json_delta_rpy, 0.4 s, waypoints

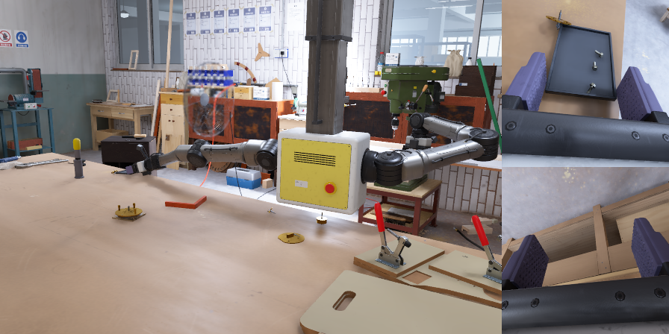R 468 -261 171, -8 3 -100, -34 -94 0, 93. L 134 1079 34, 1 95 -31, 100 -1 0, 78. Base. Camera -1530 -544 557, 85 47 -22, 49 -87 1

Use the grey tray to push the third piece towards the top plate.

{"right": {"position": {"x": 0.2, "y": 0.1, "z": 0.5}, "rotation": {"roll": -0.1, "pitch": 0.0, "yaw": 0.7}}, "left": {"position": {"x": -4.4, "y": 2.7, "z": 0.7}, "rotation": {"roll": -0.3, "pitch": 0.3, "yaw": -1.7}, "grip": 0.72}, "base": {"forward": 0.1, "left": -0.2, "turn_left": 0.0}}
